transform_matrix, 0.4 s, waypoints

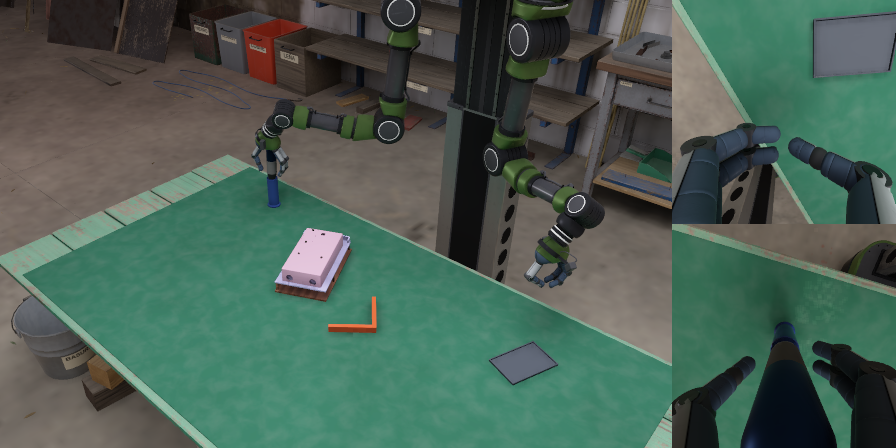R 323 -577 146, -5 -2 -100, -35 94 0, 62, tips 0 -40 145, 12 39 146, -12 39 147. L 265 440 134, 0 0 -100, 86 -50 0, 8, tips 0 13 130, 12 -12 130, -12 -12 130. Base. Camera 1633 961 1231, -61 -57 -55, -68 73 -1
right matrix: -0.935 -0.351 -0.051 0.323 -0.351 0.936 -0.018 -0.577 0.054 0.001 -0.999 0.146; gripper: 0.062; thumb: 0.000 -0.040 0.145; index: 0.012 0.039 0.146; middle: -0.012 0.039 0.147
left matrix: 0.503 0.864 -0.001 0.265 0.864 -0.503 -0.004 0.440 -0.004 0.001 -1.000 0.134; gripper: 0.008; thumb: 0.000 0.013 0.130; index: 0.012 -0.012 0.130; middle: -0.012 -0.012 0.130
base: 0.000 0.000 0.000

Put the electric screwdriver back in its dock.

right matrix: -0.934 -0.353 -0.052 0.323 -0.353 0.936 -0.018 -0.577 0.055 0.002 -0.999 0.158; gripper: 0.066; thumb: 0.000 -0.042 0.145; index: 0.012 0.041 0.146; middle: -0.012 0.041 0.147
left matrix: 0.503 0.864 0.002 0.265 0.864 -0.503 -0.010 0.440 -0.007 0.006 -1.000 0.134
base: 0.000 0.001 0.000
